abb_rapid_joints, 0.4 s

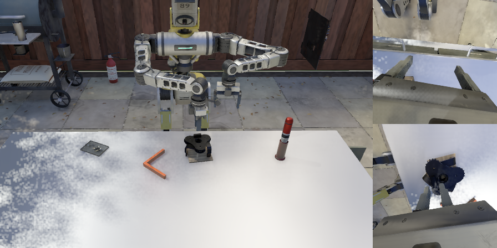R joints 82 1 -81 62 -101 94 -35, 504 37 899, 1 0 -100, 99 10 1, 24. L joints 86 58 -89 131 -94 89 -118, 330 200 902, 0 1 -100, 17 99 1, 105. Torso joints 375. Base. Camera 1592 -83 1685, -82 5 -58, 6 100 1
T_ROB_R: MoveAbsJ [82.4,0.5,-81.4,62.2,-100.7,93.6,-35.2], vmax, fine, tool0;
T_ROB_R: g_MoveTo 23.8;
T_ROB_L: MoveAbsJ [85.5,58.4,-89.0,130.6,-93.8,89.5,-117.8], vmax, fine, tool0;
T_ROB_L: g_MoveTo 105.4;
Set_torso [374.7];
Set_base [0.0,0.0,0.0];

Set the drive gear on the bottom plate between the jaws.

T_ROB_R: MoveAbsJ [84.2,0.6,-80.4,62.8,-99.5,95.5,-34.8], vmax, fine, tool0;
